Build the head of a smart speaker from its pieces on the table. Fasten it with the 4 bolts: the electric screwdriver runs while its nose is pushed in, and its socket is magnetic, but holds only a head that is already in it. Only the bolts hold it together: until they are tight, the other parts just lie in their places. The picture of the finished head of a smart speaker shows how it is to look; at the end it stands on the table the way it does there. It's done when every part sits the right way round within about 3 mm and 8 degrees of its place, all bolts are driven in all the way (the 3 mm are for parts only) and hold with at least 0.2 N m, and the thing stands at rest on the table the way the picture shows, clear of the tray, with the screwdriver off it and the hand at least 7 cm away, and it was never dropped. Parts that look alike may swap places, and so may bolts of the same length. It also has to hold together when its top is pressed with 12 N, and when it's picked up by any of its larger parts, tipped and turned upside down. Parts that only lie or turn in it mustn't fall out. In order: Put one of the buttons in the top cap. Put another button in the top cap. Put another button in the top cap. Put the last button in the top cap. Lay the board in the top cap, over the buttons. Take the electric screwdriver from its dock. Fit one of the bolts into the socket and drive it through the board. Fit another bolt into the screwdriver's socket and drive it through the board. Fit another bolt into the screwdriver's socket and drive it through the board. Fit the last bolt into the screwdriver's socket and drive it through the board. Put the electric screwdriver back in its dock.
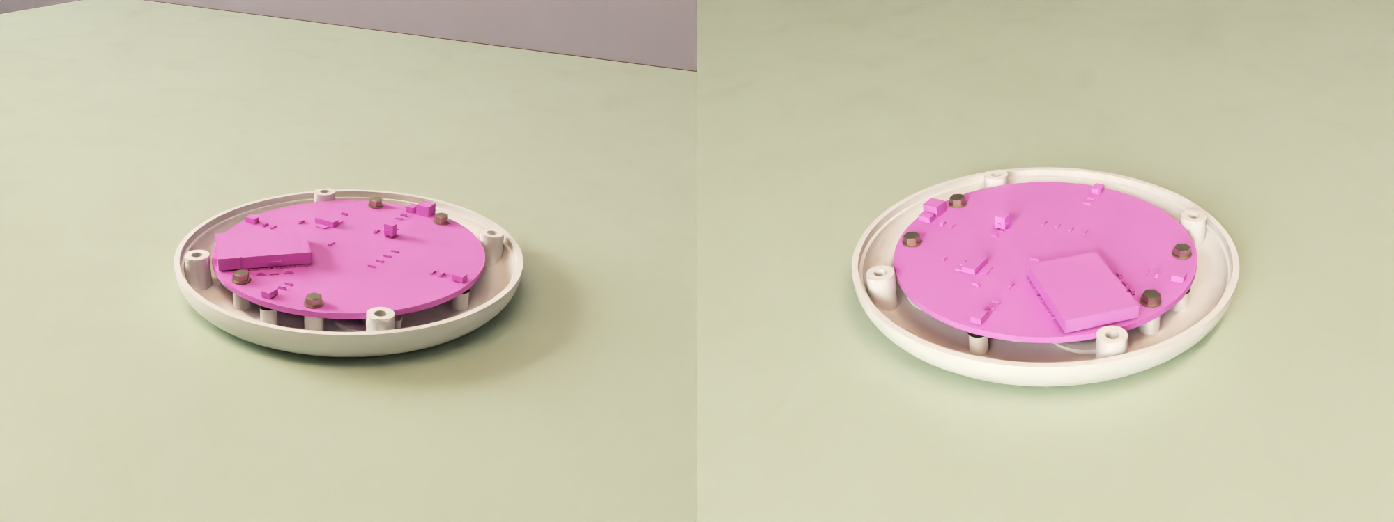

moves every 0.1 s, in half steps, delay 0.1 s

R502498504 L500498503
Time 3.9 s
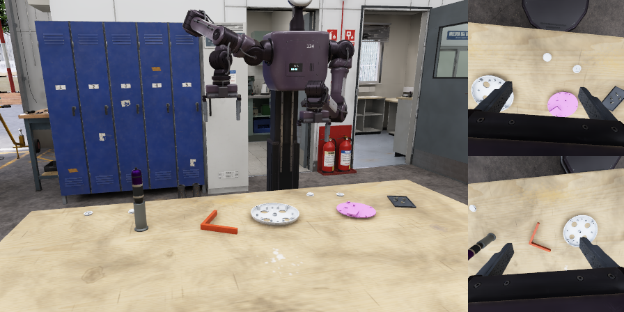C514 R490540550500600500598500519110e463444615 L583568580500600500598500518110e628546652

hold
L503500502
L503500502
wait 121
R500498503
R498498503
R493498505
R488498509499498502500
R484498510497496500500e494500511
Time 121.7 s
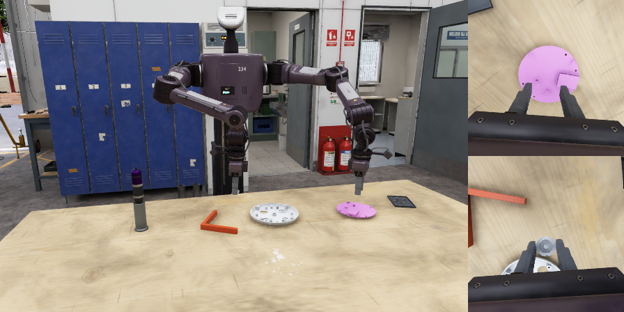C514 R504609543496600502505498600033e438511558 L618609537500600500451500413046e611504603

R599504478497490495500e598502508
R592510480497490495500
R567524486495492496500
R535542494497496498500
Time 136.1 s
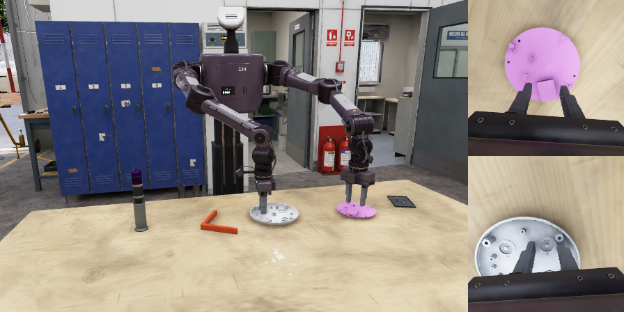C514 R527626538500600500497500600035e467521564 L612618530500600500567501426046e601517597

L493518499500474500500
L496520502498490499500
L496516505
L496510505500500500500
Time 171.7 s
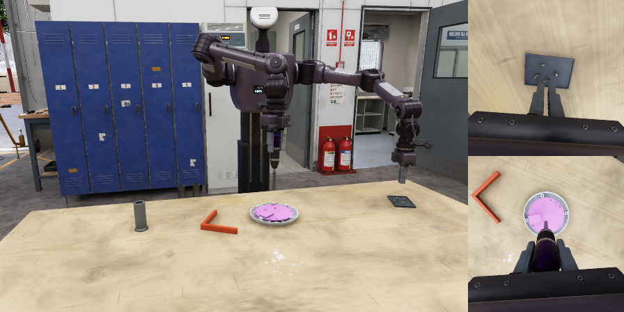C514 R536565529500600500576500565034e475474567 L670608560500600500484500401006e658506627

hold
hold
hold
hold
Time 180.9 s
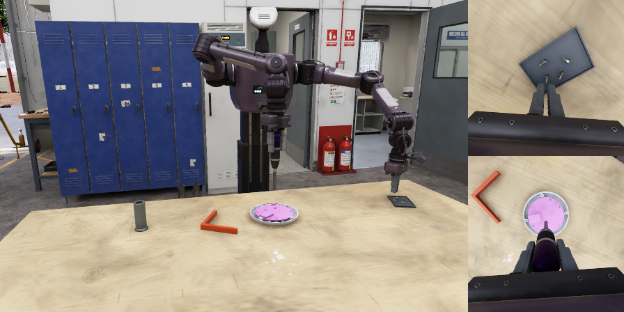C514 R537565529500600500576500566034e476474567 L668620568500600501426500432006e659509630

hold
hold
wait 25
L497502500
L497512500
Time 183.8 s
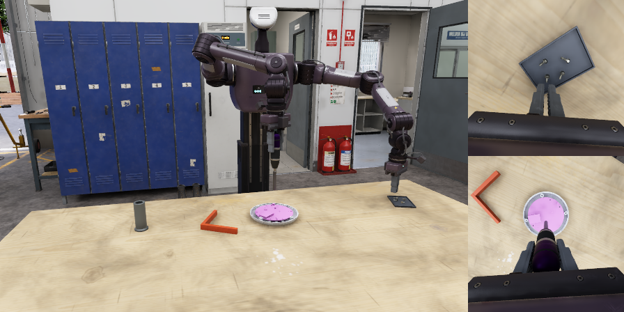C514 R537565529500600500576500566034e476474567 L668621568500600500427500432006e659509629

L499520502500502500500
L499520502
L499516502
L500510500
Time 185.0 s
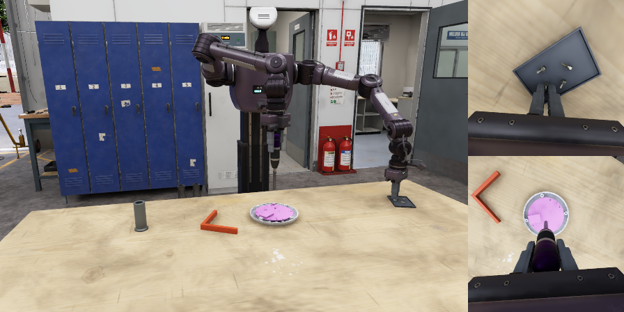C514 R537565529500600500576500566034e476474567 L668628567500600500426500433006e656513626

hold
hold
hold
hold
hold
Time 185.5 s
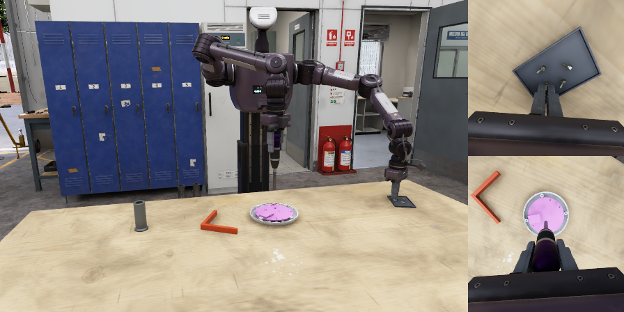C514 R537565529500600500576500566034e476474567 L668628567500600500426500433002e656513626

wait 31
R499496504 L496500505
R507496508 L496490505
R516496515 L493474505499502502500
R531496529 L482450501496508505500
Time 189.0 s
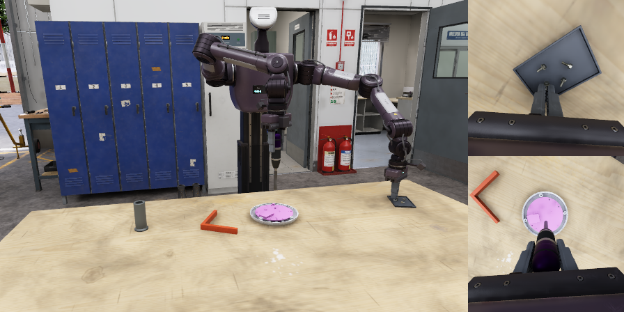C514 R539565530500600500576500565034e476474567 L668626567500600500426500433002e657513627

R545496540e539490502 L461440498491518511500
R559494551e552484505 L431456491481534521500
R566494555 L405478489472546529500
R562496551 L389490486465550528500
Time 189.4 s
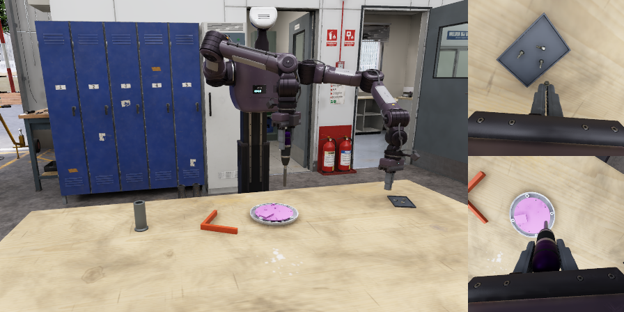C514 R550565539500600500576500566034e483472568 L657617565488599491415485449002e661507634

R549498541 L383494484461552528500e509502527
R524498524e528500504 L383492484456550527500
R507498511 L384488483453548524500
R502496504 L386488487448546520500
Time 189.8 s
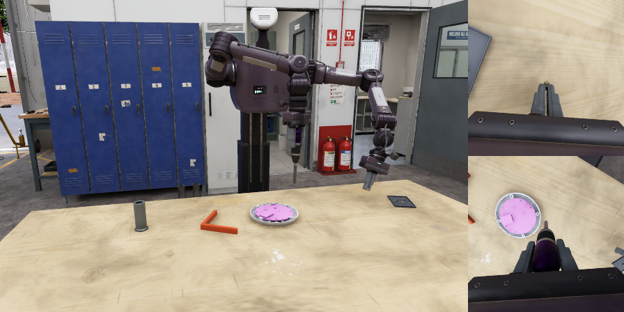C514 R559565546500600500576500565034e491473568 L633615562462588472410458492002e663507642

R501500506 L387490488445544518500
L387488488444540517500
R502496504 L387486488440538514500
L390488487437534512500
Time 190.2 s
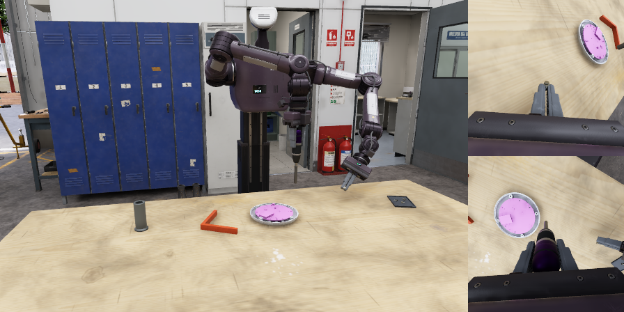C514 R560565546500600500576500565034e492472568 L608613559440567456421453539002e663511644

R499496504 L389490486436530511500
R499496504 L389490486434524509500
L390490485434520509500
L394492480441516507500
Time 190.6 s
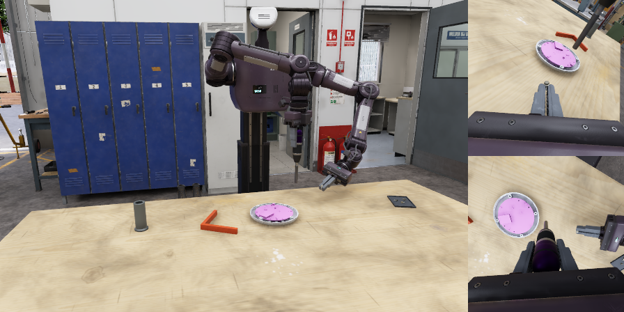C514 R560565547500600500576500566034e492472568 L584611555425538446435476572002e659522639

R499498502 L400496475451510504500
L414500473468504502500
L430502473482502501500
R498496503 L452502480
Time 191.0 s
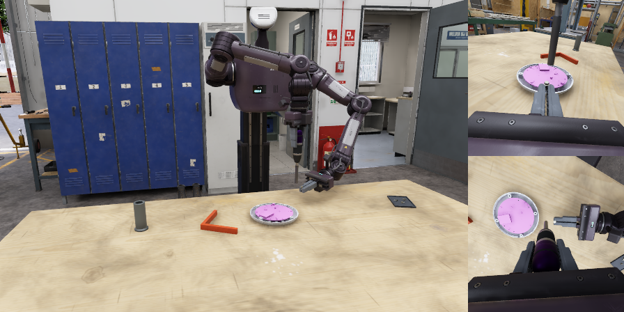C514 R561565547500600500576500566034e493473568 L564610549420517442441498581002e648537631

L471502488
L487500494500500500500
hold
hold
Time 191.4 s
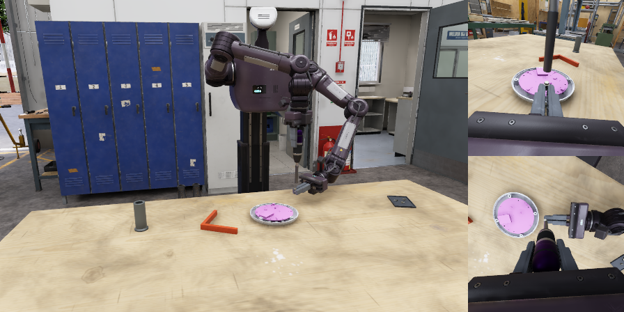C514 R561565547500600500576500566034e493472568 L559611546420516442442500581002e643540628

hold
L499498502
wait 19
R496504502
R496512502
R493516502
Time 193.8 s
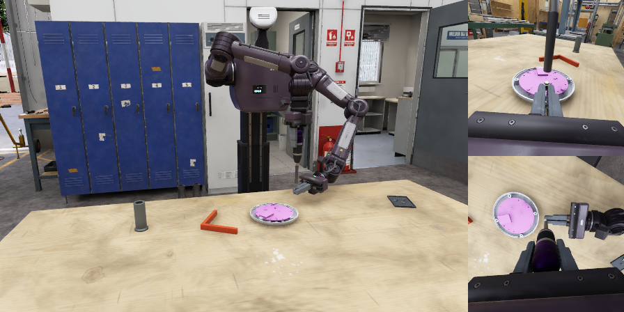C514 R561565547500600500576500566034e493473568 L559611546420516442442500581002e643540628

R494516501
R496512502
R498506503
R498502503
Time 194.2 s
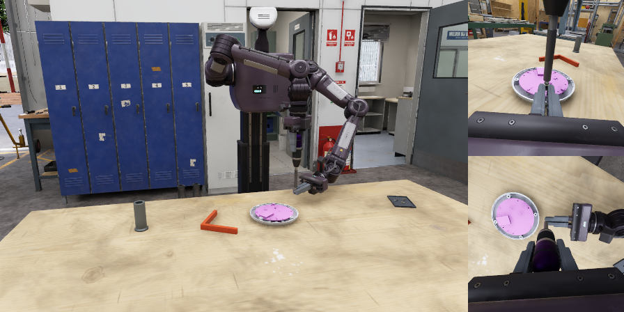C514 R560570547500600500576500566034e493475567 L559611546420516442442500581002e643540628

R498502503
hold
hold
hold
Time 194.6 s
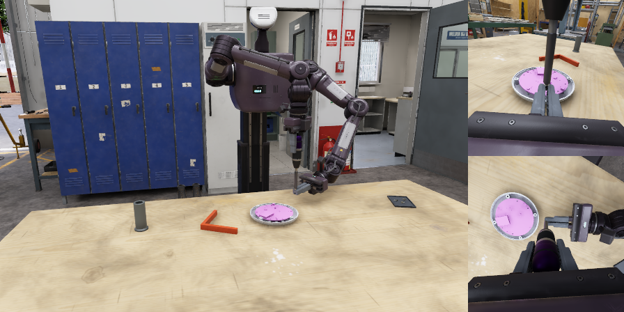C514 R560570547500600500576500566034e493476567 L559611547420516442442500581002e643540628

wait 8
L499496502
hold
hold
hold
hold
R498502503 L499496502499500502500
R499504502
R499508502
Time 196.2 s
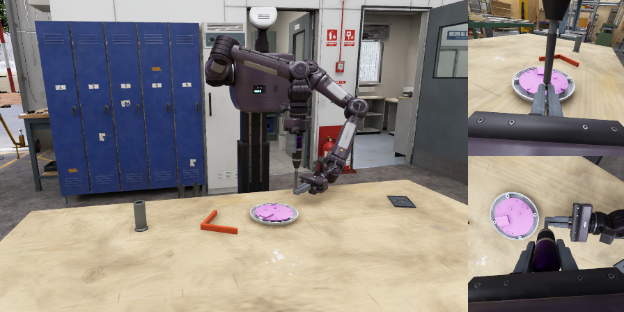C514 R560571547500600500576500566034e493476567 L559611547420516442442500581002e643540628

R496510502
R496508502
R498506503
R496502505
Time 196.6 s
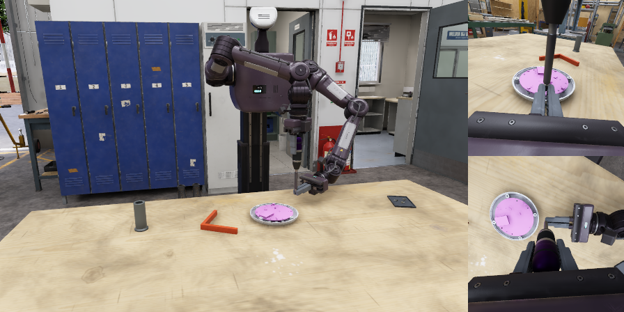C514 R560572547500600500576500565034e493476567 L560611546420516443442500581002e643540628

R496496505
R496494505
hold
R498498503
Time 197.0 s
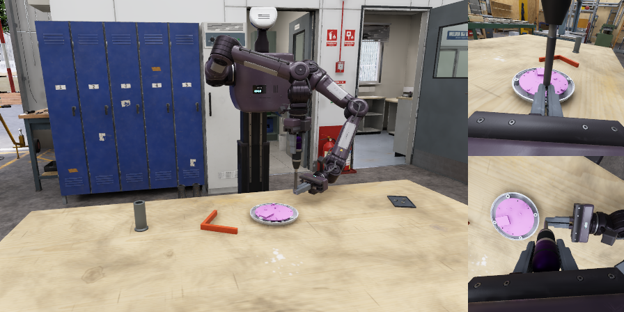C514 R560571547500600499576501565034e493476567 L559611547420515442442500581002e643540628

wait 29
L497498500500500500515
L497498500500500500509
hold
hold
hold
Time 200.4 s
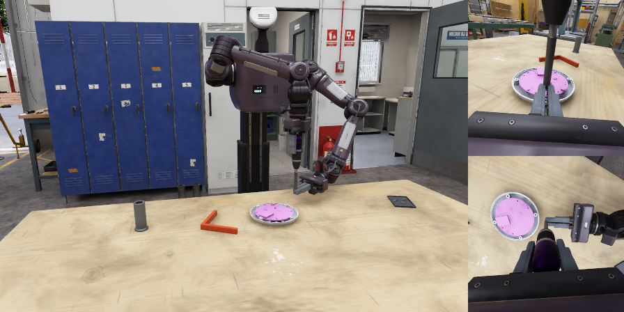C514 R560571547500600499576501566034e493476567 L559611546420515443442499581006e643540628

hold
R499492502
R499480502
R487474500 L494502498502502494500
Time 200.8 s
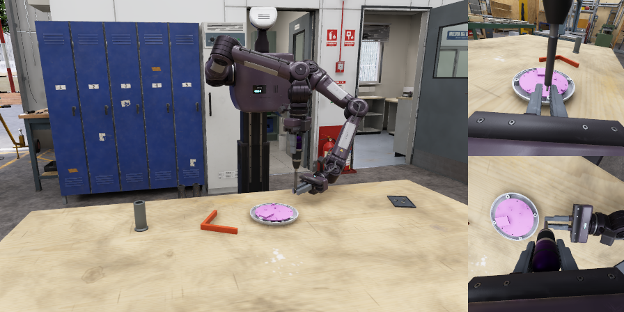C514 R560571547500600500576500566034e493476567 L559611546420515443442499581011e643540628

R468478498 L486506489507504488503
R445490495e456488498 L468510472514510476495
R422504489 L450518453524516460500
R423522491 L440522443526520454488
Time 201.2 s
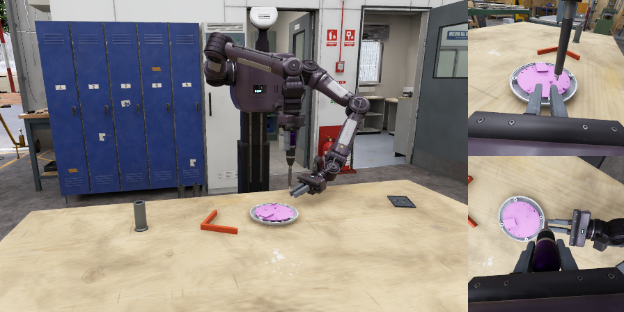C514 R552568546500600500575500566034e486473567 L555613542420530449446501584015e643537623

R445540492 L443528450524518460500
R471542498 L454524461517512472500
R492534504 L470518479508506486500
R501518506e507508498 L485510493
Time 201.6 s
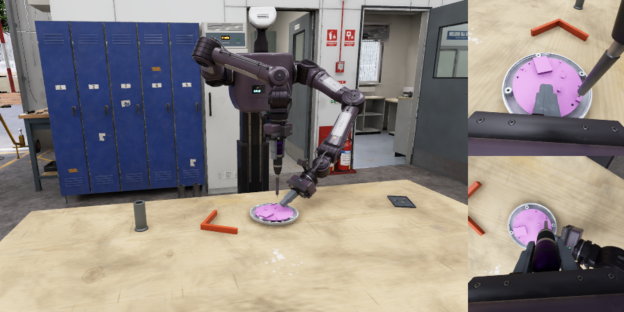C514 R541576544500600500576500565034e477477566 L543618531426557464457500590000e631530606

R502504507 L494504501
hold
hold
hold
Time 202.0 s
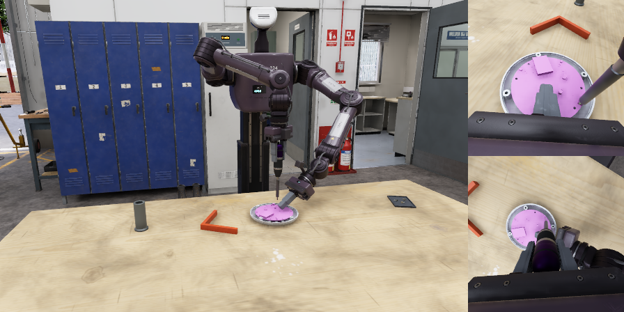C514 R542578544500600500576500566034e477478566 L542620530426557465457500590000e628530604

hold
hold
hold
hold
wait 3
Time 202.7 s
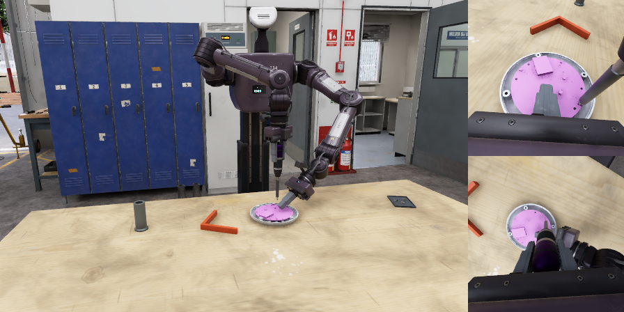C514 R542578544500600500576500566034e477478566 L542620530426557465457500590000e628530604

hold
hold
hold
hold
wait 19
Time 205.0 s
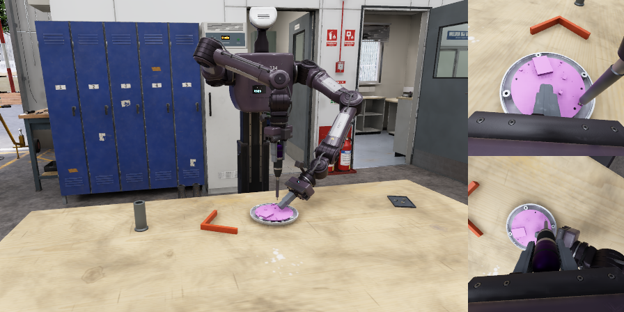C514 R542578544500600500576500566034e477478566 L542620530426557465457500590000e628530604

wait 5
R499500502 L500500503
R499508502 L500504503
R498516503 L500510503
R499516502 L500512503
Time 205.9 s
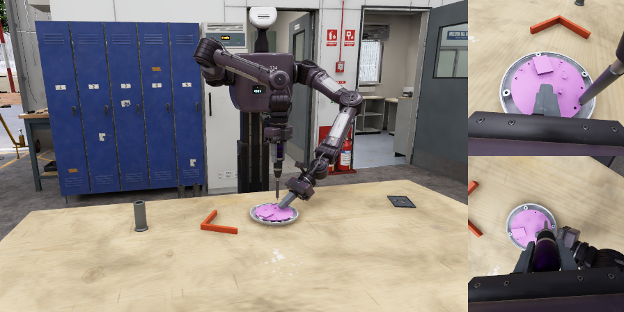C514 R542579544500600500576500566034e478478566 L542620530426557465457500590000e628531604

R499512502 L502510504
R499506502 L502508504
R499504502 L502510504
R500504500 L502512504
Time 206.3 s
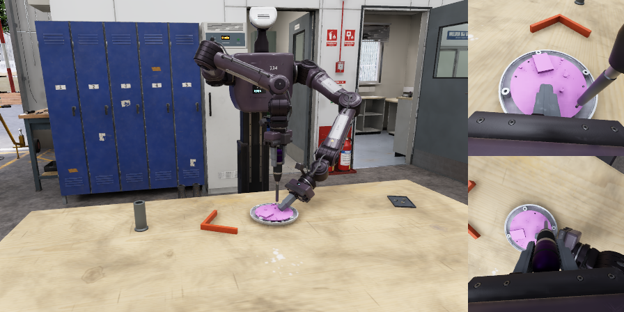C514 R542583544500600500576500565034e478480565 L542622530425556465457500590000e627532604

R500506500
R499504502
R499502502
R497500500
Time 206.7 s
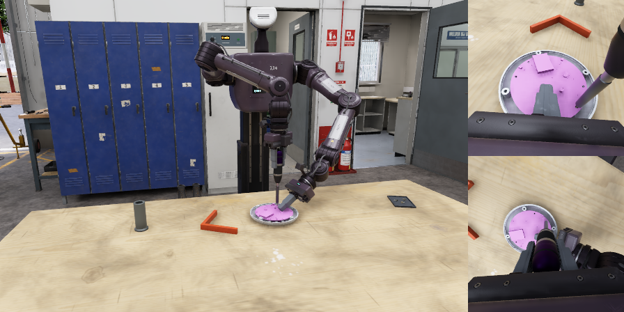C514 R542584544500600500576500566034e479482565 L542622530425556464457500590000e627532604

hold
hold
hold
hold
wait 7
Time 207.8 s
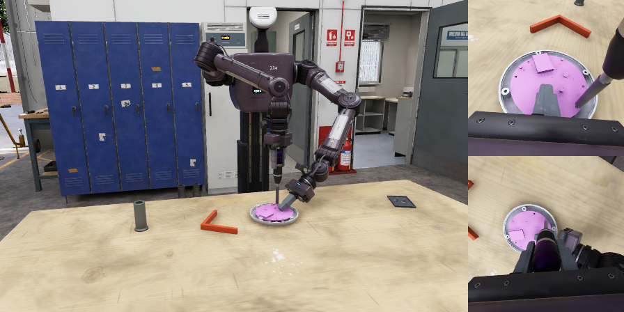C514 R542585544500600500576500566034e478482565 L542622530425556464457500590000e627532604

hold
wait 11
R499502502
R499506502
R499508502
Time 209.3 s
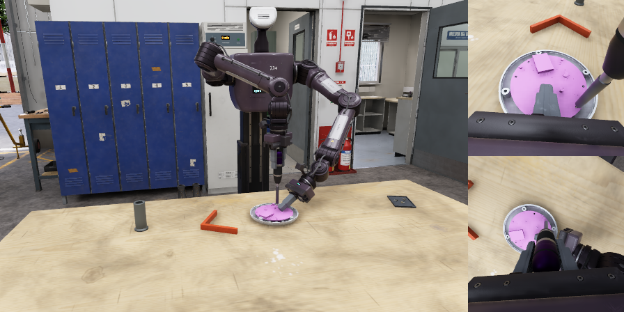C514 R542585544500600500576500565034e478482565 L542622530425556464457500590000e627532604

R499506502
hold
R496506502
hold
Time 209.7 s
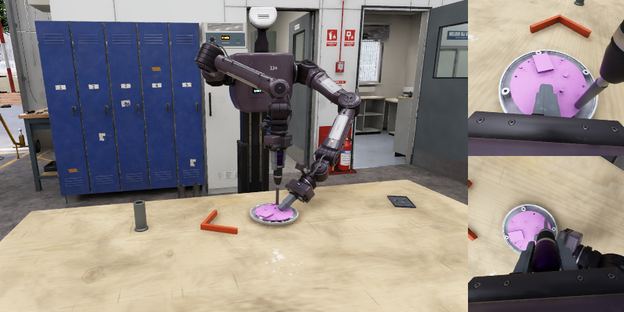C514 R542586544500600500576500566034e479483565 L542622530425556464457500590000e626532604

hold
R497506500
hold
hold
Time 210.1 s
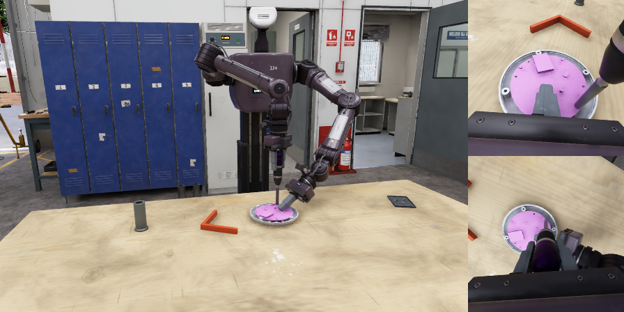C514 R542586544500600500576500566034e479483565 L542622530425556464457500590000e626532604

R498506503
hold
R497508500
hold
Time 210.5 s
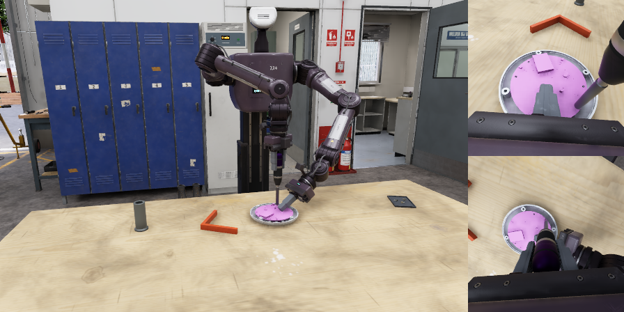C514 R542586544500600500576500566034e479483565 L542622530425556464457500590000e626532604

hold
hold
hold
hold
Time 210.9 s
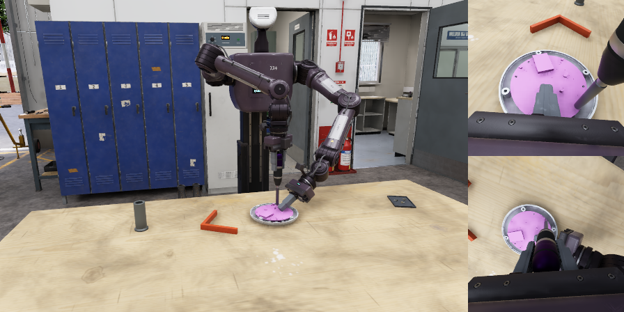C514 R542587544500600500576500566034e479483565 L542622530425556464457500590000e626532604

hold
R498508503
hold
R499508502
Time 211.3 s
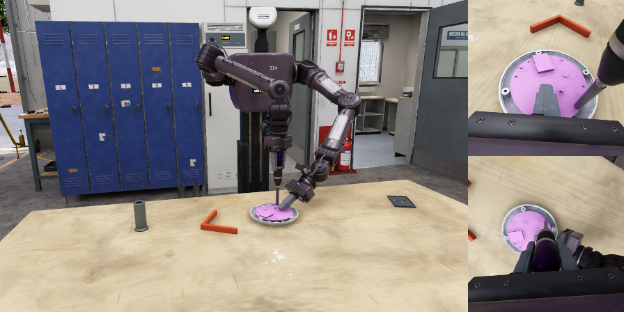C514 R542587544500600500576500566034e479483565 L542622530425556464457500590000e626532604

hold
R497508500
hold
hold
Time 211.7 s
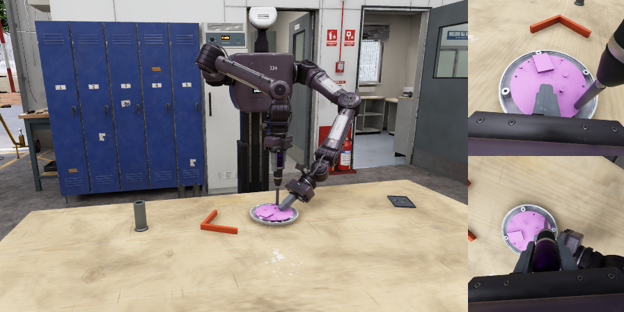C514 R542587544500600500575500566034e479484565 L542622530425556464457500590000e626532604

hold
hold
R497508500
hold
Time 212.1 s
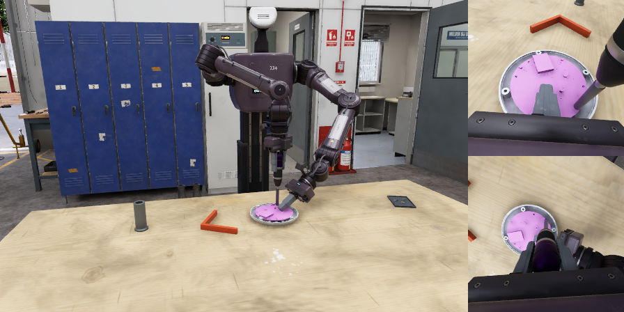C514 R542587544500600500575500566034e479484565 L542622530425556464457500590000e626532604

hold
R496508502
hold
hold
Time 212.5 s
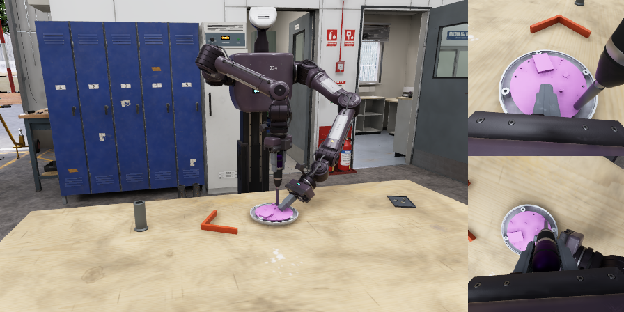C514 R542588544500600500575500566034e479484564 L542622530425556464457500590000e626532604

hold
hold
hold
hold
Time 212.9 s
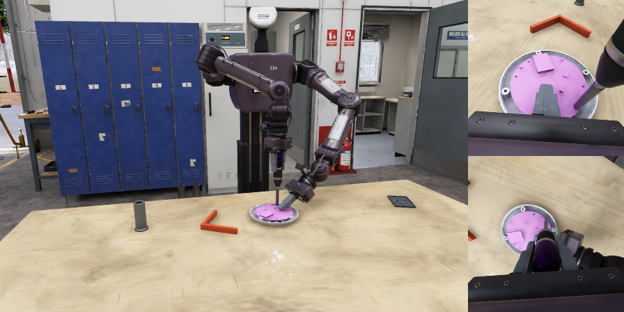C514 R542588544500600500575500566034e479484564 L542622530425556464457500590000e626532604

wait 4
R497502500
R499496502
R499488502
R499480502e500484503
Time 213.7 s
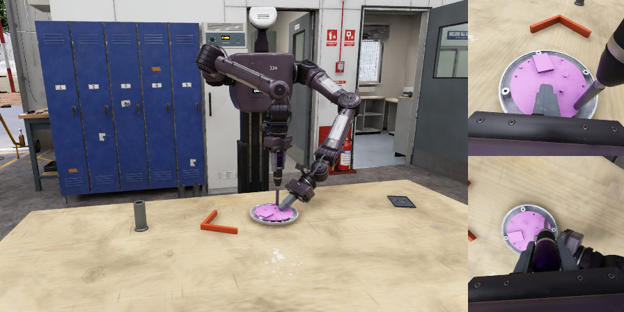C514 R542587544500600500575500566034e479484565 L542622530425556464457500590000e626532604

R497464500 L502504504
R498454503 L503492505
R499460504 L515476510502498497500
R499478504 L532460515e538464504
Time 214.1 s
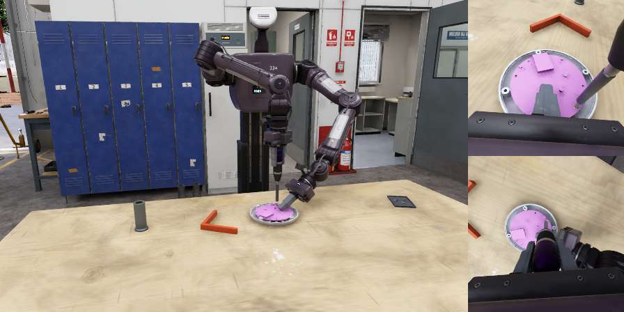C514 R542581544500600500576500565034e478479565 L542621531426557465457499590000e627531604

R499490504 L558464523508496496500
R500494503 L587482528519490492500
R502492501 L602494529526486490500
R500494503 L606500530527484488500
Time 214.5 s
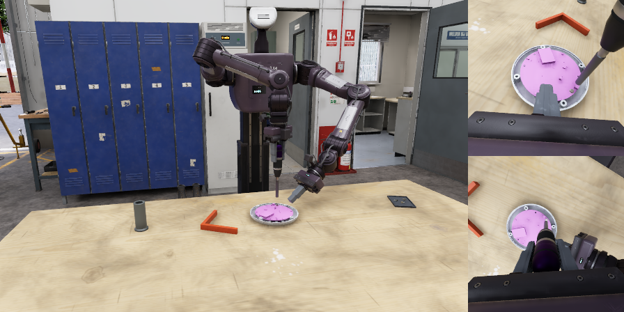C514 R542578544500600500576500566034e477478566 L555615535430562466453495588000e639523607

R500494503 L607500528528482487500
R498494503 L607502528527482485514
R496492502 L606502527526480487506
L605502529526480487500
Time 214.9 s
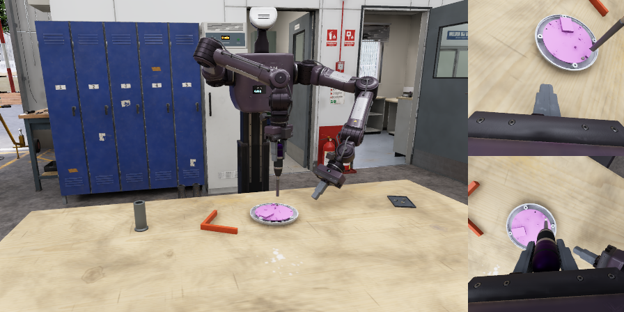C514 R542577544500600500576500566034e477478566 L579615541440575471440483578000e648515614

R499494502 L605500529525480484500
L605500529524478483507
L606500530522478485500
L609500530522478485500e510476510
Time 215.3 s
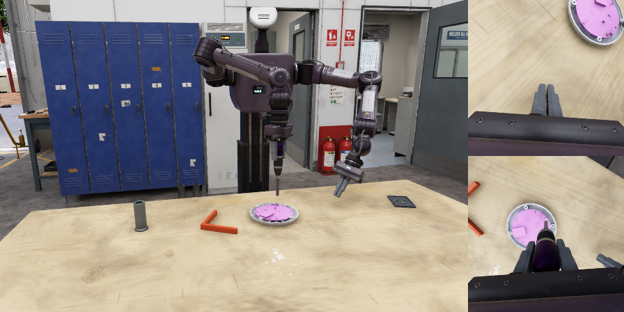C514 R542577544500600500576500566034e477477566 L603616547453586477426477563002e654509620

L609498527521476483500
L607496526519476482500
L606496527518476481500
L606496530518476481500
